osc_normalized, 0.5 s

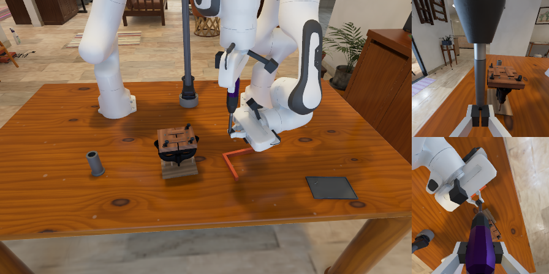R 505 129 360, 0 1 -100, 92 -40 0, 32. L 502 140 184, 26 -96 -8, -97 -26 0, 2. Camera 1118 3 669, -78 6 -63, 7 100 1

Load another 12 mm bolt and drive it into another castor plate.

[0.000, 0.000, 0.004, 0.000, 0.000, 0.000, 0.41, 0.000, 0.000, -0.003, 0.000, 0.000, 0.000, 0.62]
